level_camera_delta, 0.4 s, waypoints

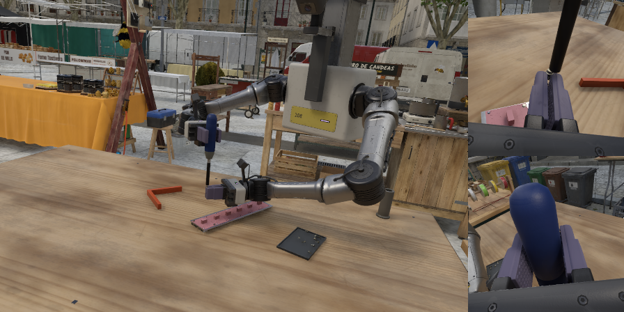R -47 223 955, 49 -1 -87, -87 0 -49, 31. L -42 406 961, -94 0 -33, -33 0 94, 3. Base. Camera 501, 2 28 96, 100 -9 0

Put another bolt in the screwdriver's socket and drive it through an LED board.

R500498500500500500469 L500502500500500500503 B500500500
